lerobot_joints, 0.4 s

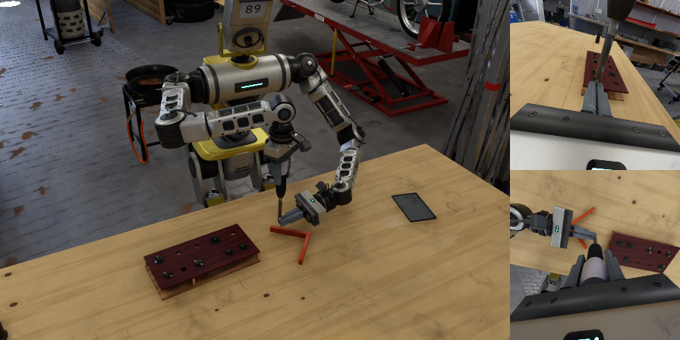R joints 93 24 -80 95 -88 100 41, 444 -60 1035, 3 1 -100, 50 -87 0, 34. L joints 37 26 -58 80 -56 47 -87, 443 -50 872, 0 -98 -20, -100 0 0, 2. Torso joints 416. Base. Camera 1428 -606 1794, -76 36 -55, 42 91 0
{"right_j1.pos": 93.0, "right_j2.pos": 24.0, "right_j3.pos": -80.0, "right_j4.pos": 95.0, "right_j5.pos": -87.6, "right_j6.pos": 99.6, "right_j7.pos": 41.4, "right_grip.pos": 31, "left_j1.pos": 36.9, "left_j2.pos": 25.9, "left_j3.pos": -57.7, "left_j4.pos": 80.3, "left_j5.pos": -56.1, "left_j6.pos": 47.2, "left_j7.pos": -86.8, "left_grip.pos": 2, "t1.pos": 415.8, "forward.pos": 0.0, "left.pos": 0.0, "turn_left.pos": 0.0}

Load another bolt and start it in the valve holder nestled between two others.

{"right_j1.pos": 93.1, "right_j2.pos": 24.0, "right_j3.pos": -79.9, "right_j4.pos": 95.0, "right_j5.pos": -87.5, "right_j6.pos": 99.7, "right_j7.pos": 41.4, "right_grip.pos": 0, "left_j1.pos": 37.9, "left_j2.pos": 27.0, "left_j3.pos": -58.0, "left_j4.pos": 82.8, "left_j5.pos": -56.6, "left_j6.pos": 46.3, "left_j7.pos": -84.1, "left_grip.pos": 0, "t1.pos": 415.9, "forward.pos": -0.1, "left.pos": 0.1, "turn_left.pos": 0.0}
